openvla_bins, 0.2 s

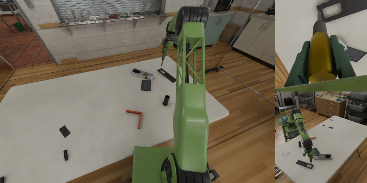R 274 -394 1085, -13 71 69, 53 64 -56, 34. Base. Head 2 48. Camera 747, 0 -67 -74

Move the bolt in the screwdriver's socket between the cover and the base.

129 130 130 128 129 129 0 128 128 128 128 128
